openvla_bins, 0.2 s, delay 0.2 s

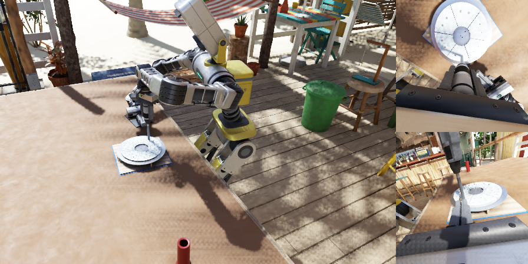R -267 -42 1473, 40 62 -67, -91 20 -36, 2. L -229 -76 1357, -4 83 55, -81 -35 47, 33. Base. Camera 873, 4 -83 -55

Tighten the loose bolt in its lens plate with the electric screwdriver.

128 128 128 128 128 128 1 128 128 128 128 128 128 54 128 128 128
